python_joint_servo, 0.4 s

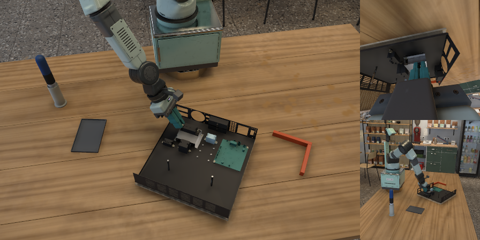R joints 56 59 35 129 17 0 69, 373 -82 66, 26 42 -87, -85 53 1, 6. Camera 1050 -164 892, -64 8 -76, 15 99 -2
arm.servo_j([0.979, 1.025, 0.611, 2.246, 0.305, 0.000, 1.211])
arm.gripper.move(0.006)

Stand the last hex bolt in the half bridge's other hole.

arm.servo_j([0.980, 1.029, 0.611, 2.248, 0.304, -0.005, 1.209])
arm.gripper.move(0.007)
